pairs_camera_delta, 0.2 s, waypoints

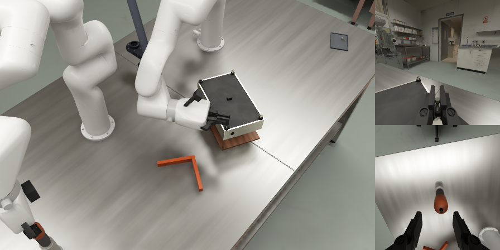R -383 231 859, 0 62 79, -63 -61 48, 55. L 112 -20 1171, 98 17 -13, -22 77 -61, 8. Camera 1065, 0 -62 -79

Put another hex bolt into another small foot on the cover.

R: position x=+0 y=+0 z=+0 | L: position x=+0 y=+3 z=+4 rotation rx=+0.1 ry=-0.1 rz=+0.2 grip=-8
